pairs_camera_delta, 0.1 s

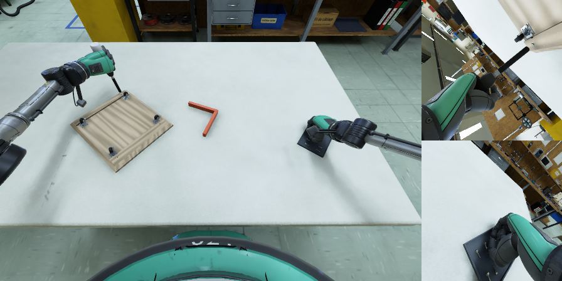R 377 -17 687, 1 48 88, 6 -88 48, 0, tips 18 39 104, 19 55 106, 6 43 71, -10 40 63, -21 39 57. L -405 -324 688, -26 -75 60, -96 13 -26, 0, tips 35 -64 102, 20 -37 68, 6 -36 68, -9 -32 64, -22 -31 61. Base. Head 0 52. Camera 563, 0 -55 -84

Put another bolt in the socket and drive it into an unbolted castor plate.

R: position x=+1 y=+1 z=+2 thumb thumb_x=+0 thumb_y=+2 thumb_z=-1 index index_x=+0 index_y=-2 index_z=-1 middle middle_x=+0 middle_y=+0 middle_z=-3 ring ring_x=+0 ring_y=+0 ring_z=-3 little little_x=+1 little_y=+1 little_z=-2 | L: position x=+0 y=+0 z=+0 rotation rx=-0.3 ry=+0.1 rz=+0.0 thumb thumb_x=+0 thumb_y=-2 thumb_z=+0 index index_x=+1 index_y=-8 index_z=-12 middle middle_x=+0 middle_y=-9 middle_z=-8 ring ring_x=-1 ring_y=-10 ring_z=-8 little little_x=+1 little_y=-9 little_z=-12 | base forward=+0 left=+0 turn_left=+0.0 | head pan=+0.1 tilt=+0.0
